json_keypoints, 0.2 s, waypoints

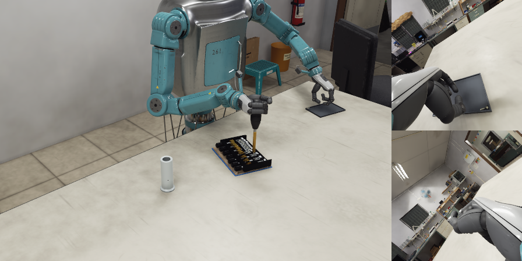R 584 -195 224, 86 50 7, 50 -87 2, 0, tips 36 63 103, 19 34 72, 5 33 71. L 452 319 20, 6 -16 -98, -98 -20 -3, 3, tips 18 -34 106, 18 -60 108, 7 -43 74. Base. Camera 1350 -1232 823, -65 58 -48, 67 75 0
{"right": {"points": [479.9, -255.0, 214.9, 578.8, -186.7, 223.4, 588.7, -204.1, 223.9], "thumb": [35.8, 62.8, 102.6], "index": [19.5, 34.5, 72.2], "middle": [5.5, 33.5, 71.2]}, "left": {"points": [444.8, 339.1, 138.5, 441.3, 317.2, 20.0, 463.4, 321.7, 20.6], "thumb": [17.7, -34.1, 106.2], "index": [18.4, -60.1, 108.1], "middle": [6.7, -43.1, 74.3]}, "base": [0.0, 0.0, 0.000]}

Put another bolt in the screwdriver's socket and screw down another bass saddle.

{"right": {"points": [479.9, -255.0, 213.4, 578.8, -186.7, 221.4, 588.7, -204.1, 221.9], "thumb": [34.3, 65.9, 101.5], "index": [21.6, 44.5, 56.2], "middle": [6.2, 43.6, 56.4]}, "left": {"points": [444.2, 338.3, 139.0, 441.0, 317.0, 20.4, 462.1, 321.2, 21.1], "thumb": [17.7, -33.9, 106.2], "index": [18.4, -60.2, 108.2], "middle": [6.7, -43.2, 74.4]}, "base": [-0.1, -0.5, 0.000]}
